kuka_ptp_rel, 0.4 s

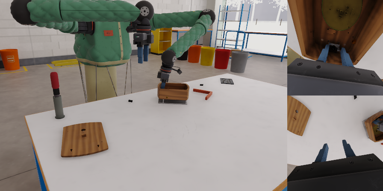R joints 99 42 -94 104 -84 90 31, 775 -162 301, 0 -1 -100, -51 86 0, 46. L joints 99 37 -121 117 92 -59 -55, 625 82 63, -10 -11 -99, 76 -65 0, 37. Torso joints 657. Camera 1578 -705 477, -78 53 -34, 56 83 1

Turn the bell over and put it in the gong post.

L: PTP_REL {A1 -1.27, A2 1.02, A3 1.13, A4 -1.12, A5 3.51, A6 0.69, A7 -3.16}
L: GRIP(22.3)
